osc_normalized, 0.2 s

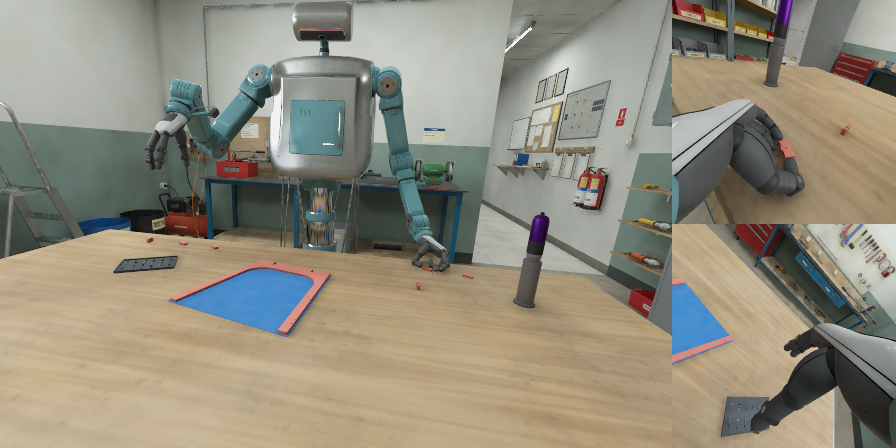R 482 -308 296, 0 0 -100, 100 0 0, 96, tips 15 -12 123, 21 106 124, 4 106 125. L 307 411 1, 74 -35 -58, -44 -90 -1, 20, tips 17 -22 107, 17 -71 108, 6 -43 75. Base. Camera 1230 280 353, -96 -17 -24, -18 98 4

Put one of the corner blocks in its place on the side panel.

[0.000, 0.000, 0.000, 0.000, 0.000, 0.000, -1.00, 0.000, 0.000, 0.000, 0.000, 0.000, 0.000, 0.000, 0.000, 0.000, 0.000, 0.000, 0.000, 0.000, 0.000, 0.000, 0.66, 0.001, -0.033, -0.001, -0.001, 0.023, -0.003, 0.000, 0.000, 0.000, 0.000, 0.000, 0.000]
